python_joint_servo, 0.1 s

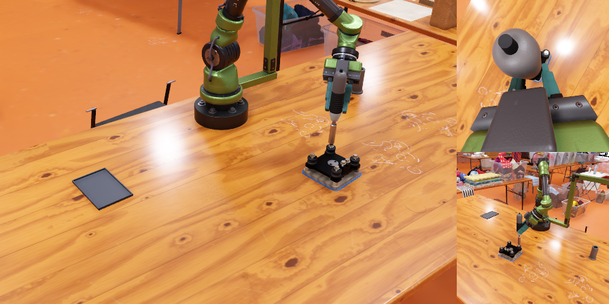R joints -18 15 21 115 -74 75 99, 376 101 168, 40 -50 -77, -79 -62 0, 33. Camera 1199 -852 815, -68 50 -54, 59 81 1
arm.servo_j([-0.309, 0.260, 0.363, 2.013, -1.283, 1.310, 1.724])
arm.gripper.move(0.033)

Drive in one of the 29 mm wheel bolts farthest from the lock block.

arm.servo_j([-0.311, 0.246, 0.364, 2.003, -1.279, 1.329, 1.701])
arm.gripper.move(0.000)
